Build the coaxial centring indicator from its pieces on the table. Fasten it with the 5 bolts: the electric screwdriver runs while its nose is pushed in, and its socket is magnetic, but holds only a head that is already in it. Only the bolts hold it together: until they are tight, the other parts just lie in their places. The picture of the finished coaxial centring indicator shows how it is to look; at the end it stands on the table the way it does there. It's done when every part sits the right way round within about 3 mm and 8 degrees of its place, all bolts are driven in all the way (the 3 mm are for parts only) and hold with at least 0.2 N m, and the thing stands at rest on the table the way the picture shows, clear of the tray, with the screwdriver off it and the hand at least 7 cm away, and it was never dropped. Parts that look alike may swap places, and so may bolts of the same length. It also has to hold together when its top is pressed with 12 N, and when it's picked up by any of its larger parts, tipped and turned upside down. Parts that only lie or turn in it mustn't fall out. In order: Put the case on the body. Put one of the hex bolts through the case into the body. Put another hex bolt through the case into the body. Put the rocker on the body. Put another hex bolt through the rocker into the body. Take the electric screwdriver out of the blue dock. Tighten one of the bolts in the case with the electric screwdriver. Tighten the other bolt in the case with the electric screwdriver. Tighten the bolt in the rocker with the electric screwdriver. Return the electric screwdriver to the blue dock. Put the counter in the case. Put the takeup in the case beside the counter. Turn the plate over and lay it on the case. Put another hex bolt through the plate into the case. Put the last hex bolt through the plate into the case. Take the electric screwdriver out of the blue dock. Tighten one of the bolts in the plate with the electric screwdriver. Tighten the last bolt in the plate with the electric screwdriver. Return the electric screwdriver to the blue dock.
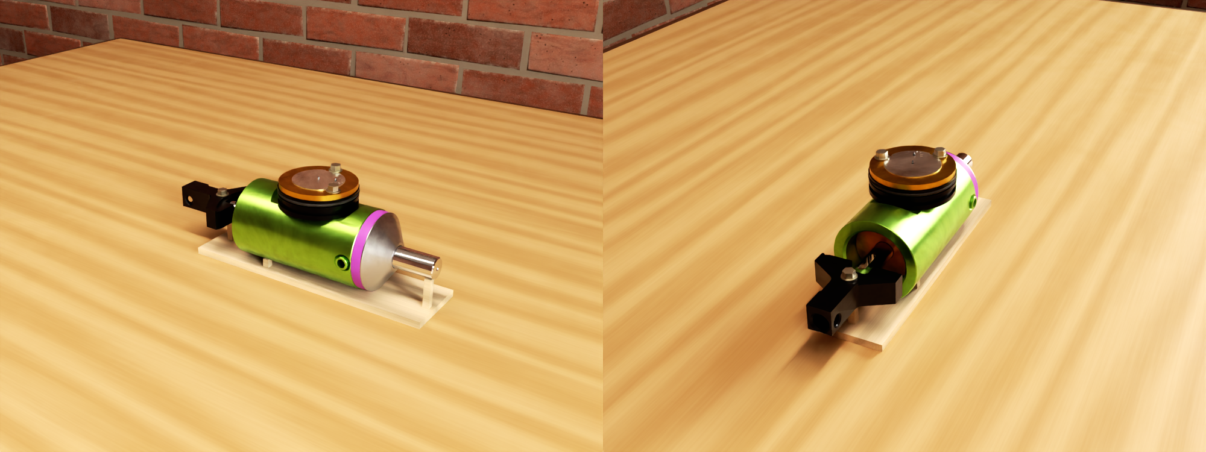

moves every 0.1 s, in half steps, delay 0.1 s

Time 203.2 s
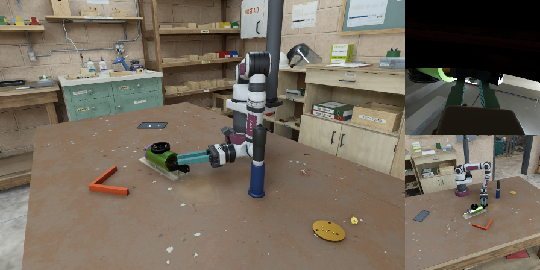C521 R479587428402503480520501402025

hold
hold
hold
hold
R503498500
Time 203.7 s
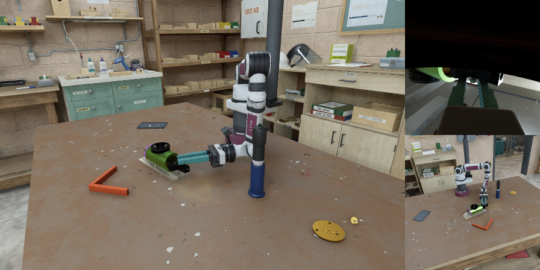C521 R479587428402503480520501402018

R508494499
R514484501
R525470504
R530464503
